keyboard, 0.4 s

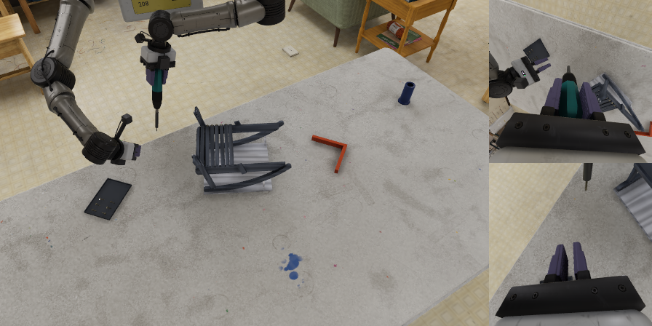R -385 938 839, 29 74 61, 94 -8 -34, 13. L -298 761 985, -24 95 -22, 79 32 52, 30. Base. Camera 1064, -2 77 64, 100 2 0

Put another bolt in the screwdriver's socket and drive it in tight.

R> a11 f16 s78 k15 q23 l5 x3 L> d67 r14 s27 i7 q17 x30
